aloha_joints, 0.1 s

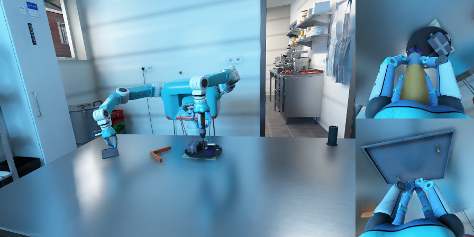R joints 88 49 -99 46 -57 78 21, 596 -358 36, -11 16 -98, -97 22 14, 0, tips 0 -4 123, 5 0 123, 0 6 124, -7 0 124. L joints 107 39 -98 50 -64 88 -60, 613 214 180, -2 1 -100, -1 -100 -1, 27, tips 0 22 122, 19 0 122, 0 -18 122, -19 0 122. Torso joints 336. Base. Camera 1597 447 483, -91 -33 -24, -32 94 -9
[1.864, 0.674, -1.710, 0.875, -1.113, 1.531, -1.054, 0.21, 0.000, 0.022, 0.122, 0.019, 0.000, 0.122, 0.000, -0.018, 0.122, -0.019, 0.000, 0.122, 1.535, 0.864, -1.729, 0.804, -1.003, 1.362, 0.374, 0.00, 0.000, -0.004, 0.123, 0.005, 0.000, 0.123, 0.000, 0.006, 0.124, -0.007, 0.000, 0.124, 0.336, 0.000, 0.000, 0.000]

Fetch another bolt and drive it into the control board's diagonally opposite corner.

[1.873, 0.671, -1.707, 0.865, -1.112, 1.542, -1.058, 0.09, 0.001, -0.004, 0.106, -0.022, -0.007, 0.085, 0.000, 0.023, 0.085, 0.021, -0.008, 0.088, 1.535, 0.877, -1.721, 0.839, -1.004, 1.348, 0.356, 0.00, 0.000, 0.011, 0.114, -0.015, 0.000, 0.109, 0.000, -0.016, 0.109, 0.017, 0.000, 0.108, 0.336, 0.000, 0.000, 0.000]
